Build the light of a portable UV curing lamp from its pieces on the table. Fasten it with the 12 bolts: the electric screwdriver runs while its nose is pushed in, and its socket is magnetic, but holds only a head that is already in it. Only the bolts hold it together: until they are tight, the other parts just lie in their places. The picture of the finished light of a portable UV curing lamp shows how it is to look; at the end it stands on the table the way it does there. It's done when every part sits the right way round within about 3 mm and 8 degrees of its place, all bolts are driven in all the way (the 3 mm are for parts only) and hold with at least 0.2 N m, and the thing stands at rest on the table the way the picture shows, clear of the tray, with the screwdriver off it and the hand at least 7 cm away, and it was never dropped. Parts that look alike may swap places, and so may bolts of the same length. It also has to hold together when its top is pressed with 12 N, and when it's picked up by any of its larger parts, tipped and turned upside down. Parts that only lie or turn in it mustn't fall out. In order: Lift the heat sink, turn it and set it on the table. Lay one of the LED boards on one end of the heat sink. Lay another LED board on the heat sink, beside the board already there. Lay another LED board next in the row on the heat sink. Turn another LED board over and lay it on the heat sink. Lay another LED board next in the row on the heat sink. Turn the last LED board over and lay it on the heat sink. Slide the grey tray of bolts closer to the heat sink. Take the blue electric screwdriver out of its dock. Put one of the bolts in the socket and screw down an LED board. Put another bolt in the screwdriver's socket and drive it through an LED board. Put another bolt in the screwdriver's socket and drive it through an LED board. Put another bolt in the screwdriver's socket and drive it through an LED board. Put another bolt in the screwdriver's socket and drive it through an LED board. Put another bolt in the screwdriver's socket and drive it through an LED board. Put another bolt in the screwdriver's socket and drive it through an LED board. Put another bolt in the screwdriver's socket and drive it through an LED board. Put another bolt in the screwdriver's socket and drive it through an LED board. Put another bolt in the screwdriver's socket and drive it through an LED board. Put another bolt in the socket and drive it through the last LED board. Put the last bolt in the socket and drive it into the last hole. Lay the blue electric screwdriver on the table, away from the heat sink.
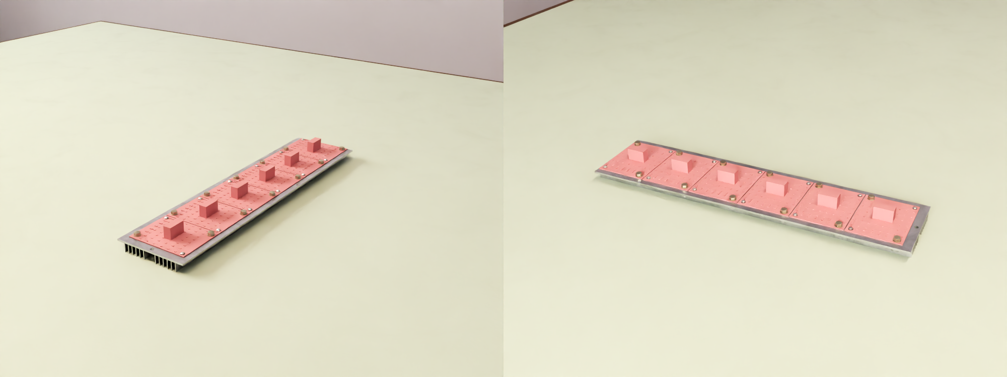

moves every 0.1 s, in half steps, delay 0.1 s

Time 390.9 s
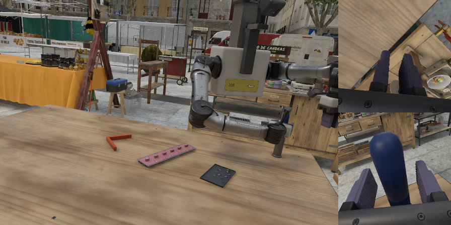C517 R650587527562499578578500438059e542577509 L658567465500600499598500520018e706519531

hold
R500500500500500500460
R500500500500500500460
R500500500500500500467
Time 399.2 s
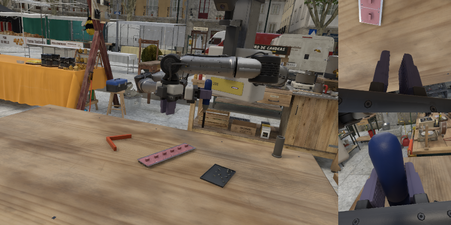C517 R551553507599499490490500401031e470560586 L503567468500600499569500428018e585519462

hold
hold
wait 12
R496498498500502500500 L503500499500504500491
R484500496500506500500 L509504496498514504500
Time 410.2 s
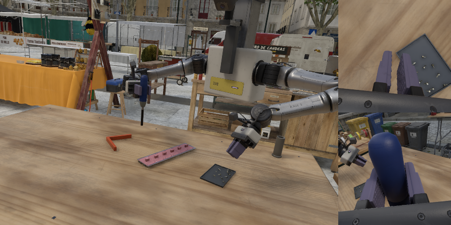C517 R479554497548498412412500452031e461558619 L565597449445578470472517594013e664529454

L482530527579426492500
L480530526576422488500e444500487
L480530526571418481500
L480530526568418474500
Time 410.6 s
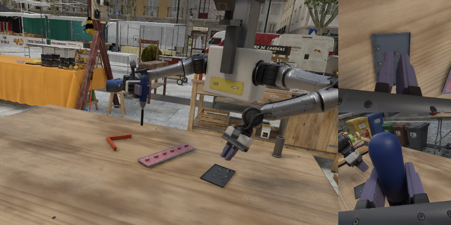C517 R479554497548498412412500452031e461558619 L561604454459591493427472562009e654530451

L483530527561416469500
L485528528557416464500e438510493
L486532527550420461500
L486534522541428460500
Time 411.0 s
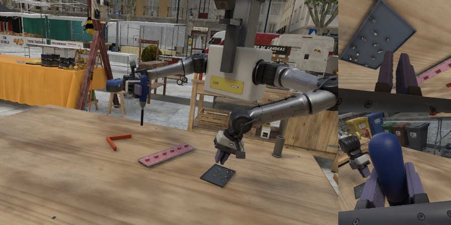C517 R479554497548498412412500452031e461558619 L557610460476596517403476495009e642532449

L487540520526456473500
L490548520510484489500
L493542517501498498500
L499528511
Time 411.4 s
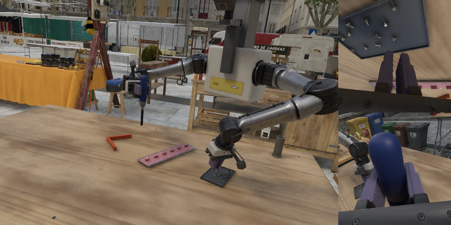C517 R479554497548498412412500452031e461558619 L554618465486594530408500460009e632537448

L500514504
hold
hold
hold
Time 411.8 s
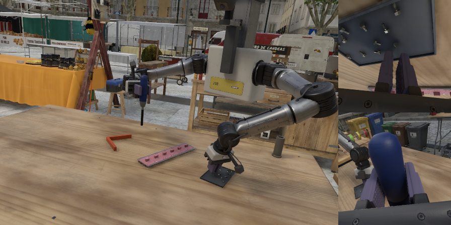C517 R479554497548498412412500452031e461558619 L554622466487595530408500460009e631539449

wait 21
L500502500e494494499
L499506502
L500510504
L500512504
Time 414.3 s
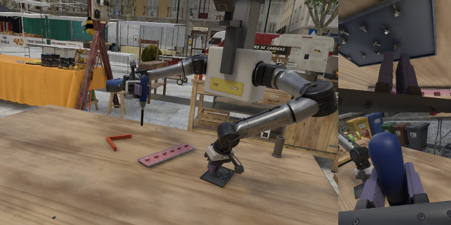C517 R479554497548498412412500452031e461559619 L554623466487595530408500460009e630538449

L500512504
L501510503
L501508503
L499508502
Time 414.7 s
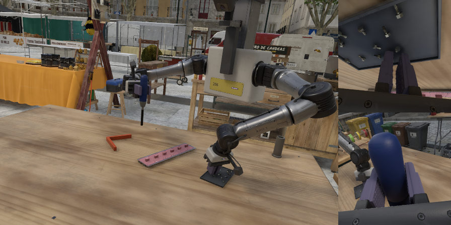C517 R479554497548498412412500452031e461559619 L554625467487595530408499460009e629539449

L497506501
L500506500
L500500500
hold
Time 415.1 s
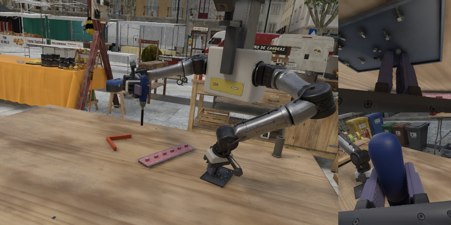C517 R479554497548498412412500452031e461559619 L554626467487595530408499460009e629540449

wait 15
L500500500500500500497
hold
hold
hold
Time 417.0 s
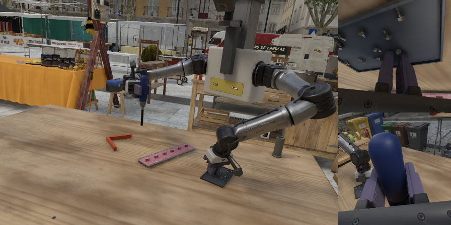C517 R479554497548498412412500452031e461559619 L554626468487595530408499460009e629540449

hold
L497502501500500500497
hold
hold
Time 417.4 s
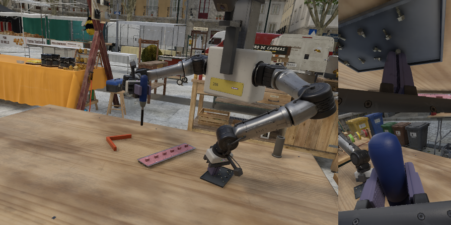C517 R479554497548498412412500452031e461559619 L554626468487595530408499460001e629540449

L500502500
hold
L500502500500500500509
hold
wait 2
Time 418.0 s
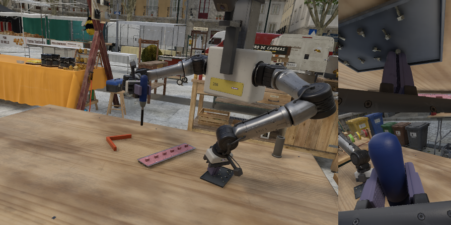C517 R479554497548498412412500452031e461559619 L554626468487595529408499460002e629540449

hold
hold
L500502500500500500509
hold
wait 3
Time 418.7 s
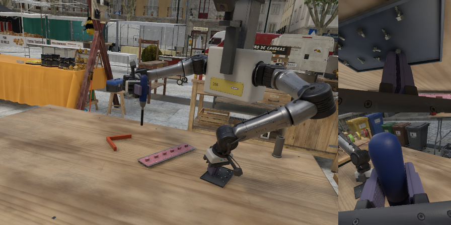C517 R479554497548498412412500452031e461559619 L554626468487595529408499460003e629540449

hold
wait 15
R501498498 L500500500
R509498491 L500490500497506505500
R519498481 L498476499494514512500
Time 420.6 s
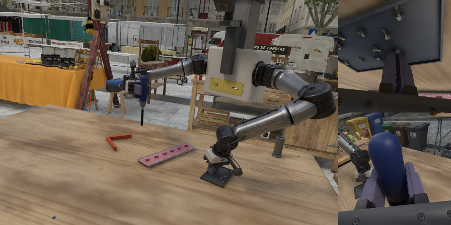C517 R479554497548498412412500452031e461559619 L554626468486595529408499460003e629540449

R534498466 L496452495485526524500
R545498453 L491432495476538533500
R543498457 L474426502464552542500
R532500469 L452434513454560548500e513472500
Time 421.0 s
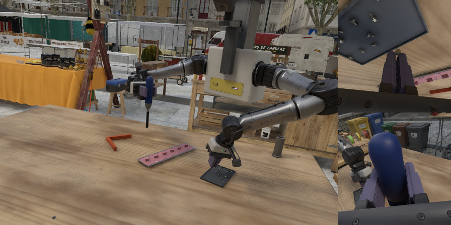C517 R487553489548498413412500452031e461559613 L552615467474594521404478483003e635536448

R514500487 L426456529448562547500
R502500496 L409478540446560542500
L403492544442556537500
L403488544439552536500
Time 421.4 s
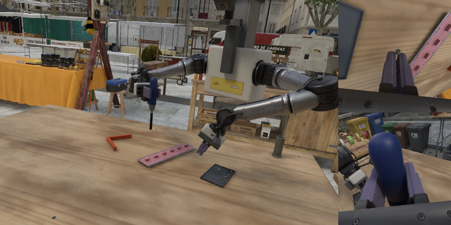C517 R489554486548498412412500452031e462558609 L537607473450587503420453537003e632533448

L405488543434548531500
L403492544432544527500
L400494545426542525500
L403494544426536520500
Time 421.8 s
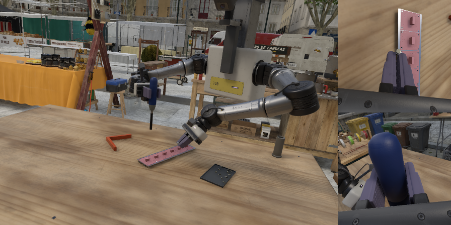C517 R489554486548498412412500452031e462559608 L517606481431571486450468580003e616539450

L411496537440526516500
L419500530459516510500
L430502522478508504500e428504530
L442502517
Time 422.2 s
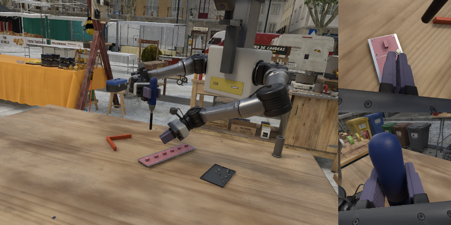C517 R489554486548498412412500452031e462558608 L499605489422556474467498595003e596544457

L457502509
L473500504
L486502502
hold
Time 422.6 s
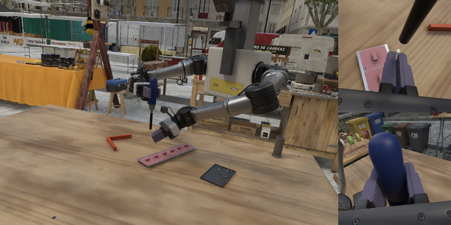C517 R489554486548498412412500452031e462559608 L491605491421556473468500595003e587544461

hold
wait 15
R500508504
R500518509
R500522509
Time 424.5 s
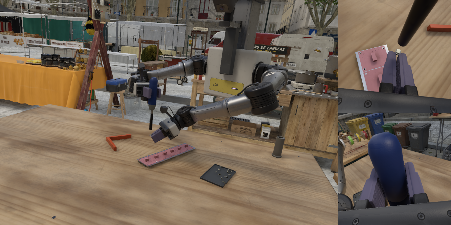C517 R489554487548498412412500452031e462559609 L490605491422556473468500595003e587544461

R498518504
R498514499
R499512497 L499500497499500502500
R500508500 L498500499496500512500
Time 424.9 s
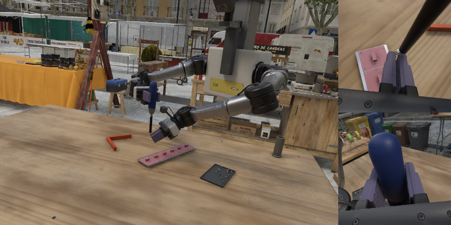C517 R489558488548498412412500452031e463563610 L490605491422556473468500595003e587544461

R500504500 L496500498492500523500
R500504500 L494500499489500530500
R500504500 L495500497489500530500
L495500497489500530500
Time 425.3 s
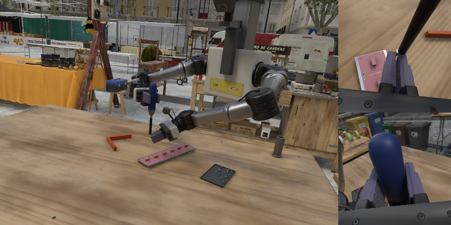C517 R489560488548498412412500452031e463563610 L490605490415544471468500595003e589551461

R501502498 L493498496491500531500
L492498498491500531500
R500502500 L492496498491500531500
R500502500 L494496499489500530500e503536515
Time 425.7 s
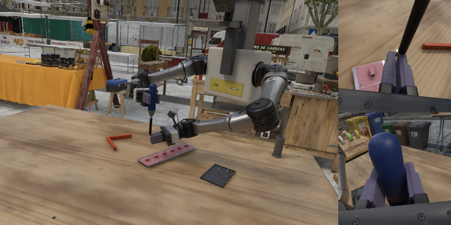C517 R489560487548498412412500452031e463564610 L489606490408522468467500595003e592561463

L494496499489500530500
L496496500493500521500
R498504499
hold
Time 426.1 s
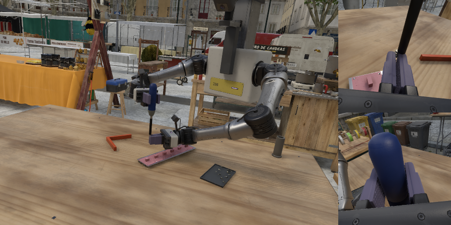C517 R489560488548498412412500452031e464564610 L487606490405502467467500595003e592568466

hold
R498496499
R498490499
R498488499
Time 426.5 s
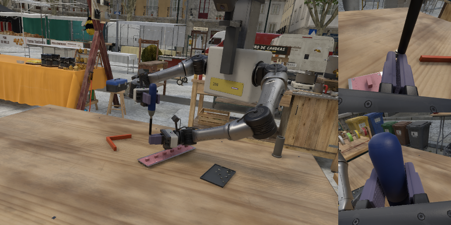C517 R489560487548498412412500452031e464563610 L487606490405502467467500595003e592569466

R500486500
R500488500
hold
hold
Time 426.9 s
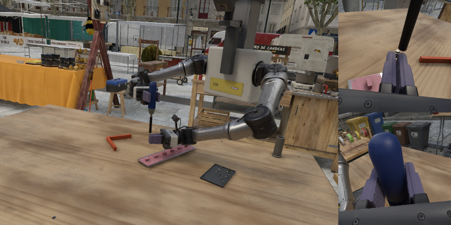C517 R489558487548498412412500452031e463562610 L487605490405501467467500595003e592568466

R500498500
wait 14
R499500497
R499506493
R500508491
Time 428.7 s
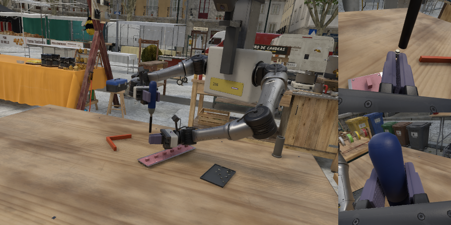C517 R489558487548498412412500452031e463562610 L487605490405501467467500595003e592568466

R499508493
R501506498
R502504501
R503502504
